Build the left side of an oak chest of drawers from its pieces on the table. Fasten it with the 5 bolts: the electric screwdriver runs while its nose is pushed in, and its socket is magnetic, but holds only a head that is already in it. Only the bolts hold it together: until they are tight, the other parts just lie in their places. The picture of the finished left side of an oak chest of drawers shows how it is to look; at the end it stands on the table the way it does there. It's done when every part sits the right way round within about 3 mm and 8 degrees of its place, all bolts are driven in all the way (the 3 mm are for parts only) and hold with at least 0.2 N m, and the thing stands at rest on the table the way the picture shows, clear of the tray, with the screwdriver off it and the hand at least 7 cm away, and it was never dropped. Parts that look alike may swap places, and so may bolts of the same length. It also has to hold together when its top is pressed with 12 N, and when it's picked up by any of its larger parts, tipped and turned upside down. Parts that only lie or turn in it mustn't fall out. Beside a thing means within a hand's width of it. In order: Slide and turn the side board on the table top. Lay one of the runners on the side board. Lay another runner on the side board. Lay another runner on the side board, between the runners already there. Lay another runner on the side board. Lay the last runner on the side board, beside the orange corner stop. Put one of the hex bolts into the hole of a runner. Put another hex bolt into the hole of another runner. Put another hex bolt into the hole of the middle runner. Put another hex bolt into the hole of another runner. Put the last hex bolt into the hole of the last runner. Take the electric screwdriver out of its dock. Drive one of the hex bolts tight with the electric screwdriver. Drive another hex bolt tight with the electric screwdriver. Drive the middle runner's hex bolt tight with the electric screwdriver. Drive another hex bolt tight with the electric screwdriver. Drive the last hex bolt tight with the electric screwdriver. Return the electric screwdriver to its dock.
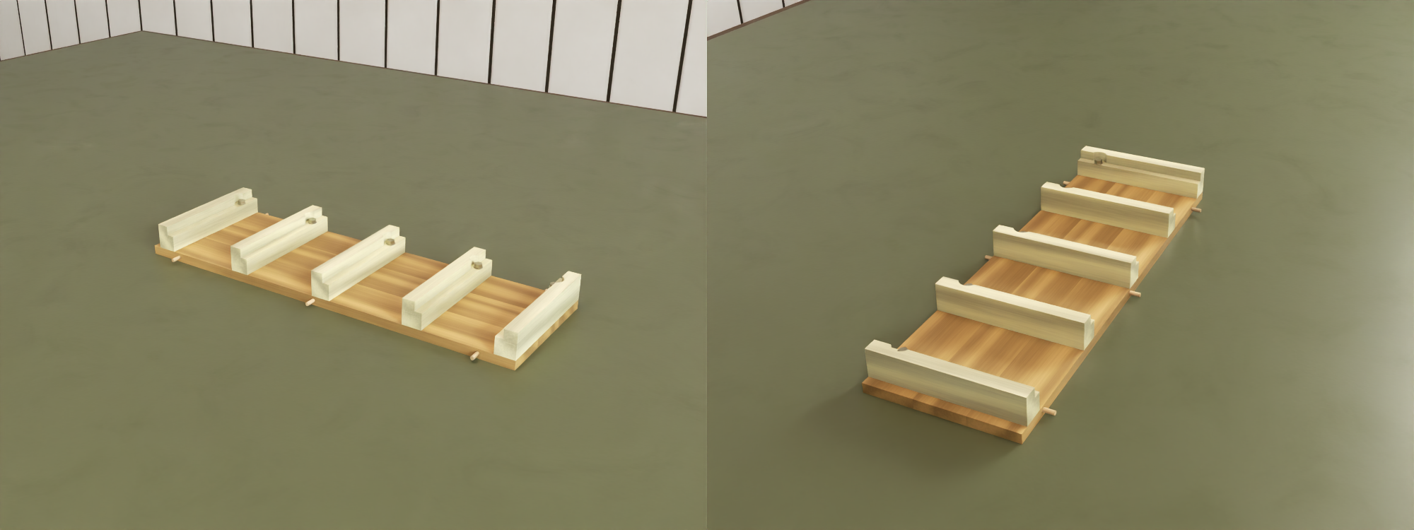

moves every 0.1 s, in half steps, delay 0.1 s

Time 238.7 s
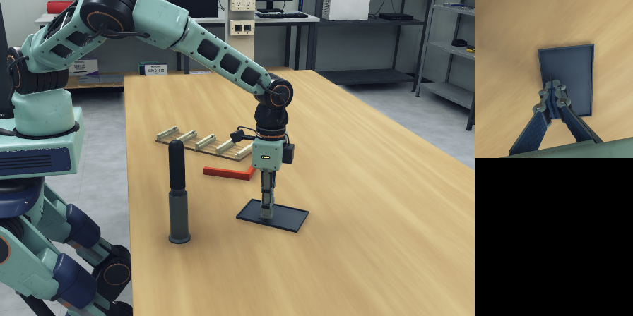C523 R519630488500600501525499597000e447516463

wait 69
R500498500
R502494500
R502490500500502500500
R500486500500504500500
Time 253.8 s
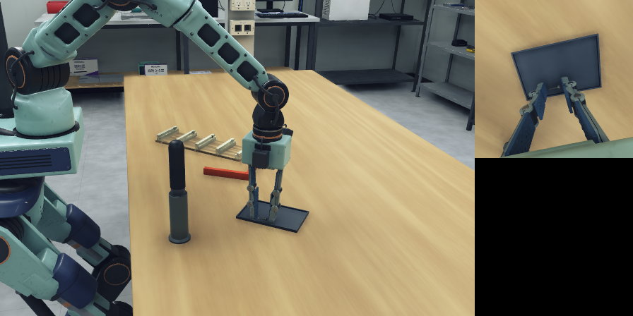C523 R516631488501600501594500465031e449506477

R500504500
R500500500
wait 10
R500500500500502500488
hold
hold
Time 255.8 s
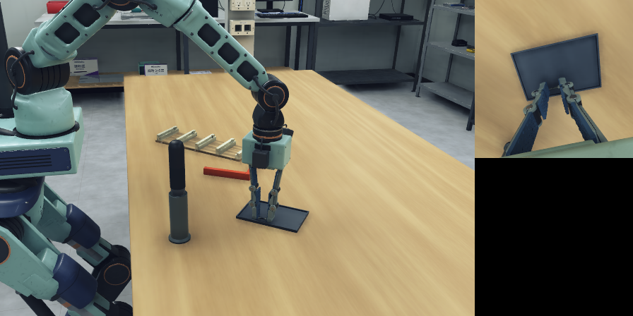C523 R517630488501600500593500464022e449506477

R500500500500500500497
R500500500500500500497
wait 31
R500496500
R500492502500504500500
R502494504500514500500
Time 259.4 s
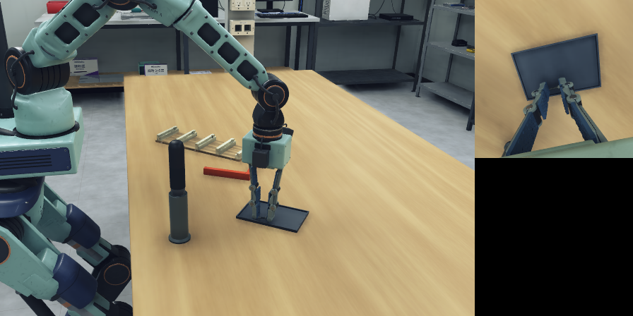C523 R516630488501600500593500464022e449505477

R505498508500524500500
R507500513500530500500
R509500515500534500500
R509498513498534500500
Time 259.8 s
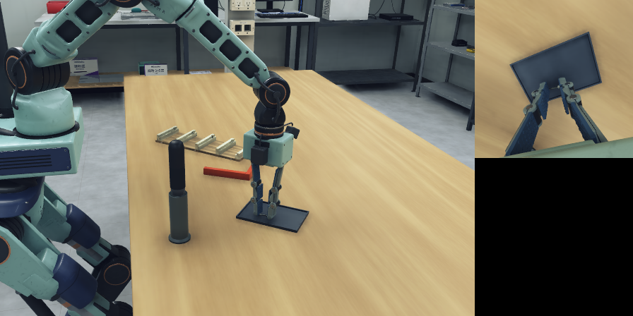C523 R517630491501600500585500447022e450505479

R509498513498532500500
R507500511500528500500
R503502508500522500500
R502504506500512500500
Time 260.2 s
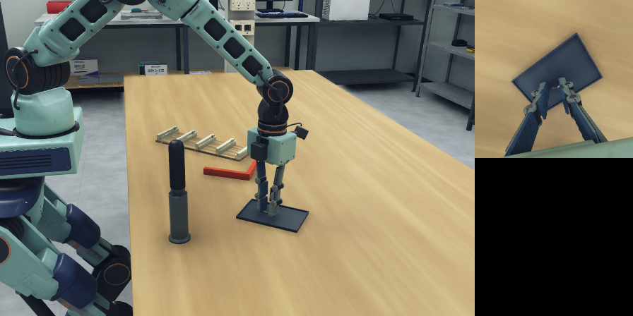C523 R519629493501600500570499429022e452504483

R500506504500506500500
R500506500
R500504500
hold
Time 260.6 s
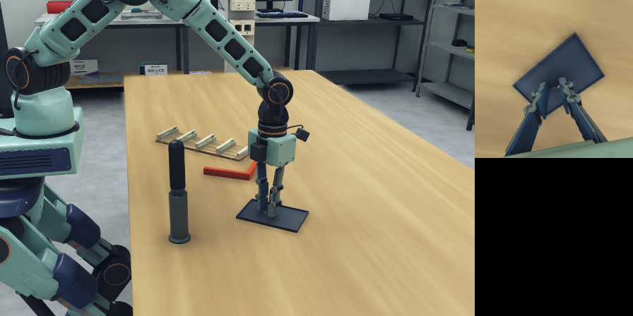C523 R519630494501600499567499426022e453504485

hold
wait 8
R500500500500502500509
hold
hold
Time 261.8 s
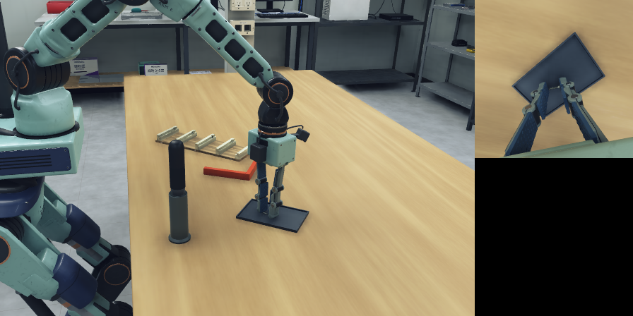C523 R519631494501600499566499425031e453504485

hold
R500498500
R500488498500498498500
R500476498502494498500
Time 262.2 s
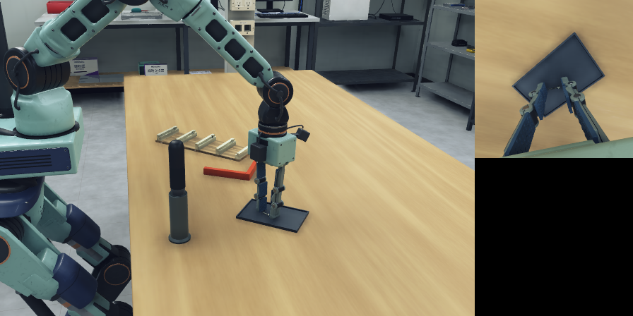C523 R519630494501600499567499425031e453504485

R502468498504484496500
R504468498506474494481
R502472498511462493500
R500478498515452491500
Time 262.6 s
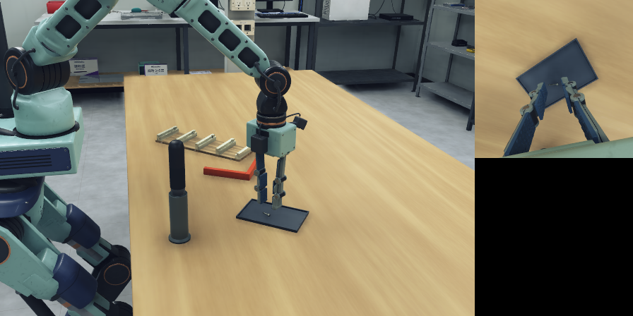C523 R520623493504600504577499436025e449501482

R500484498517444491500
R500488498521438494500e479536428
R502492496523434494500
R504494494524432496500
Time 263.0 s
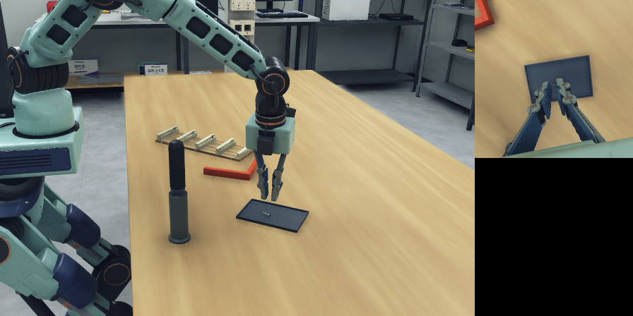C523 R520620493505598519597500475012e443505470

R502496498524432500500
R502500498524434504500
R500502496522434506500
R500504496521434508500
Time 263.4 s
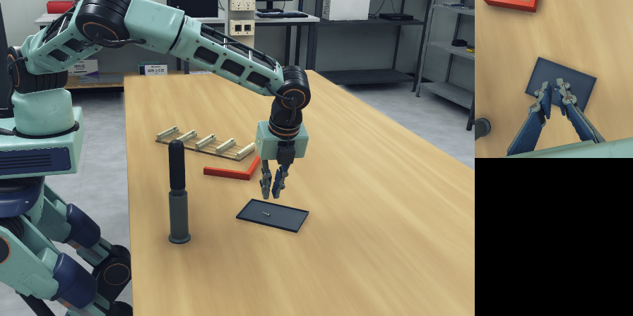C523 R521619492490593536597500526012e446519459

R500506498518442507500
R500510500513452509500
R500512500509460509500
R500516498506468506500
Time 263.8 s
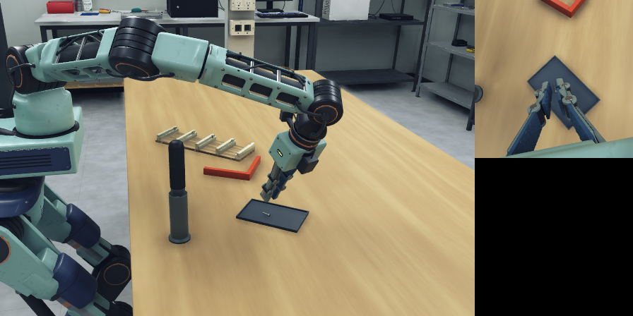C523 R521620491469586539578500562012e457535464

R500518500504480504500
R500518500502490502500
R500512500
hold
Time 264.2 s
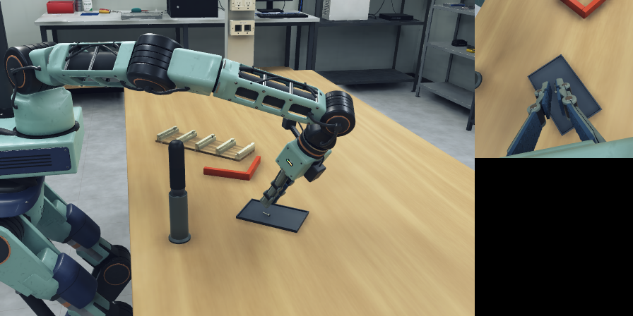C523 R521624491461584537569500572012e463543470

R500502500
hold
hold
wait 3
R500506500
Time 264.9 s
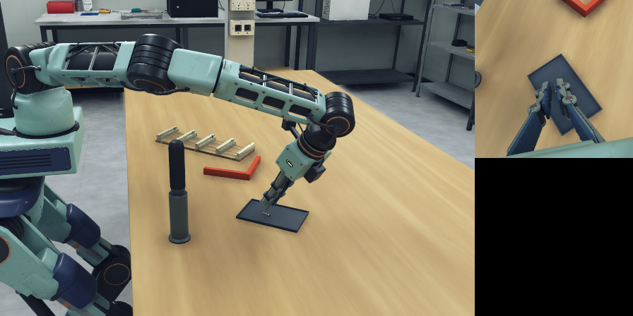C523 R521624491462585537569500572012e463544470

R498516500500502500500
R498524500
R498526500500502500500
R498522500
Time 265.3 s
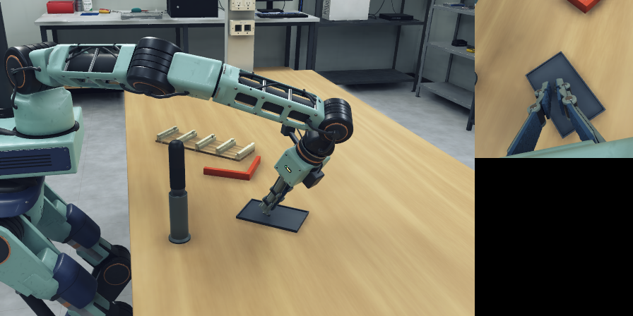C523 R521628491462585537570500572012e463545469

R500514500
hold
hold
R500502500500500500488
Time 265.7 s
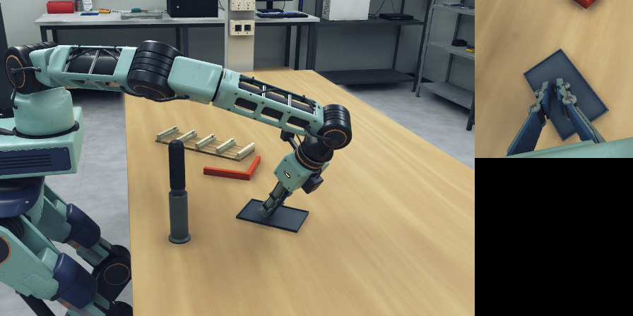C523 R521631491462585538570500571012e463547469

hold
hold
hold
hold
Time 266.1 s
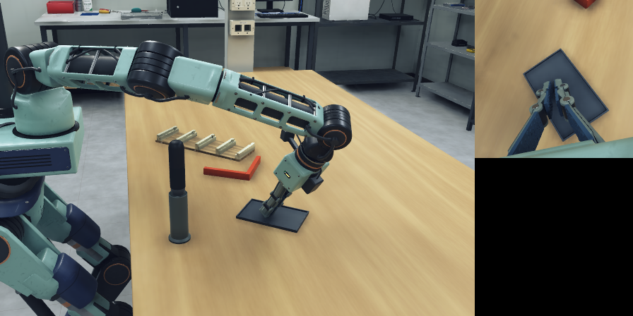C523 R521631491462585538570500571006e463547469

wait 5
R500500500
R500490500
R500476504
R497456520494500494500e483456487
R491444539489498489500
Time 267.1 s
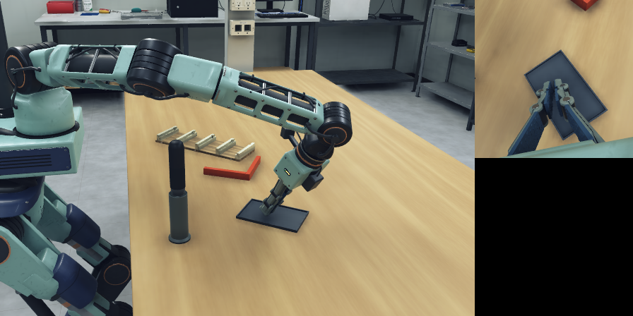C523 R521628491462585538570500571006e462545469

R483452565481494483500
R482472587478492476500
R479490597474492472500e474404522
R479496599474494472500
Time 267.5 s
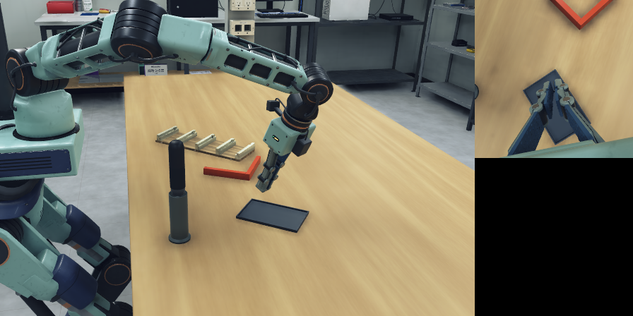C523 R518619505473593524568501574006e456526469

R480498601476492472500
R480500601476492472500
R480498601476492470500
R481496597476492470500
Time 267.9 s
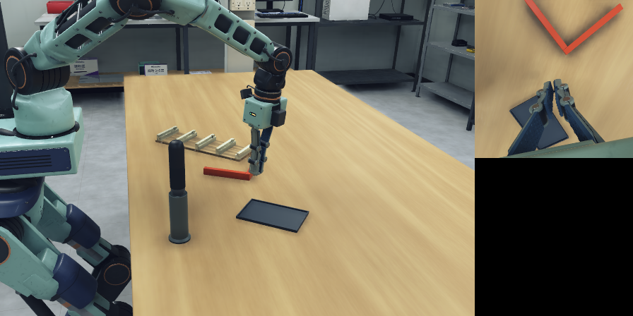C523 R513619527493600504564501577006e454508481

R481496599476492470500e498452606
R481496599476492468500
R481496597476492468500
R482494601476492468500e501490618
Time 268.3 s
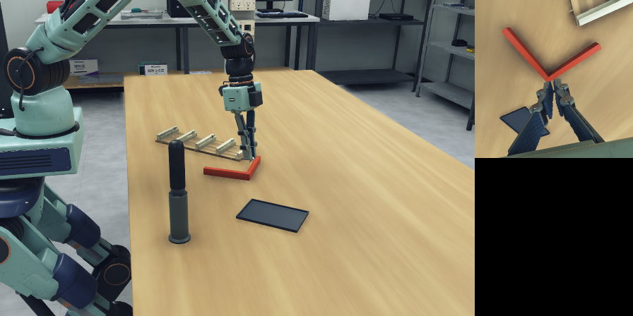C523 R509618548517598486559502581006e453497505

R483494599476492468500
R481498599476492468500
R481498599478490466500
R481496597478490466500e494538614
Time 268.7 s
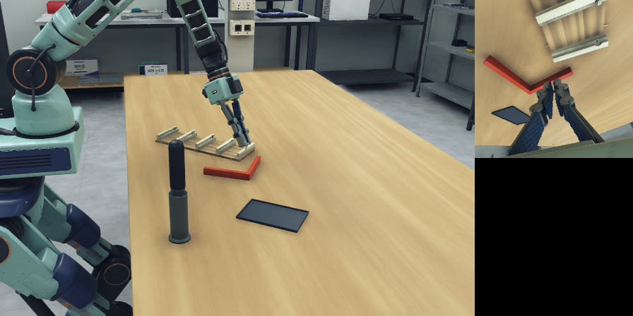C523 R504617569541587471554503584006e453497531

R481496591480492468500
R482504585482492471500
R485518567486492477500
R491530543491494483500
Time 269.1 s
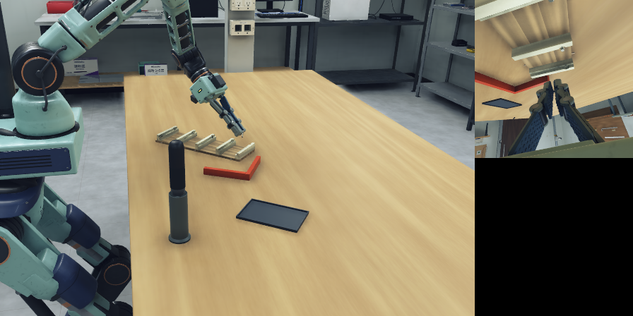C523 R500617590562569462549504587006e450506556

R496532522
R499528508
R500516502500500500500
R500506500
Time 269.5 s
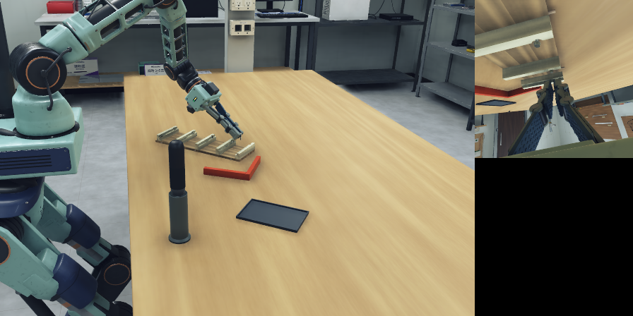C523 R499623596568562461548504588006e449515566

hold
hold
hold
hold
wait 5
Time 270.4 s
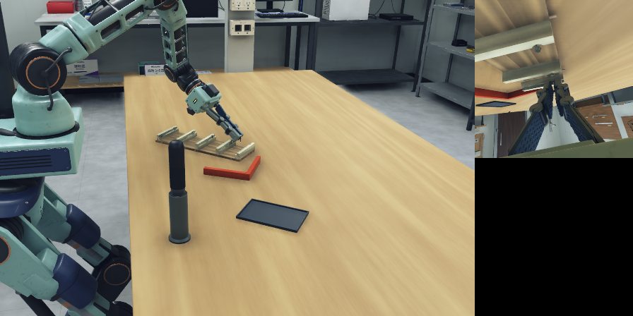C523 R499624596568562461548504588006e450515566

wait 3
R504500498
R508500497
R510502497
R510502497
R510502497
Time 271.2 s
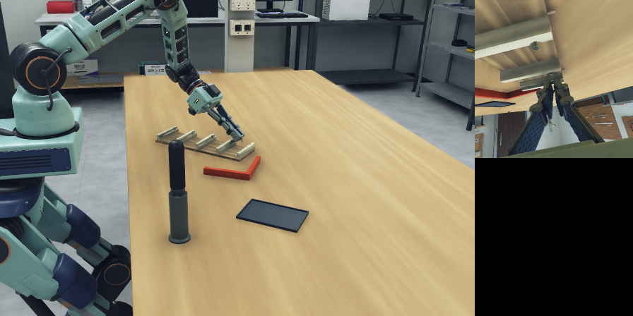C523 R500624595568562461548504588006e450515566

R508502497
R508502495
R508500495
R508502497
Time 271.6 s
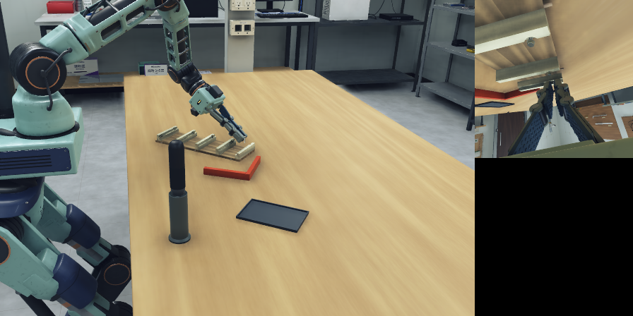C523 R502624595568562461548504588006e451516565

R508502497
R508502497e509504493
R508502497
R506504496
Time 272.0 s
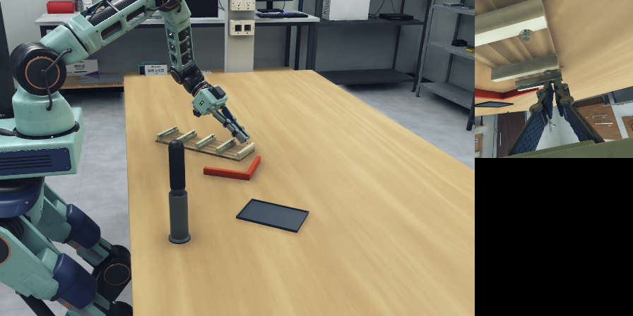C523 R504624594568562461548504588006e452516564

R504506496
R502506498
R500504500
R500504502
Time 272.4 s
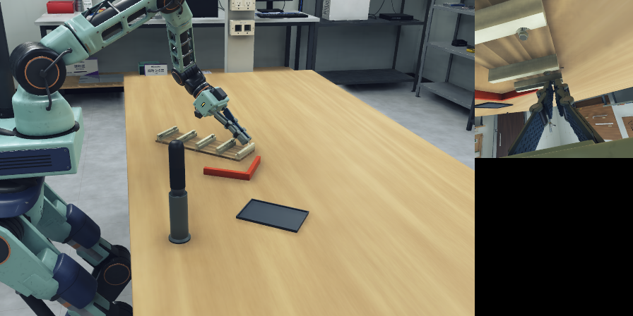C523 R505626593568562461548504588006e452517564

hold
R500504500
hold
R500504500
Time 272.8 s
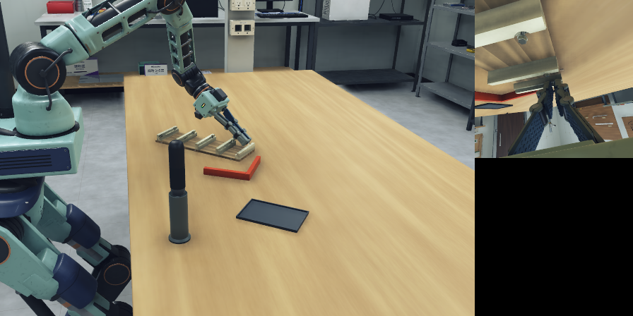C523 R505626593568562461548504588006e453517564

R500504500
R500506500
R500506500
R500504500
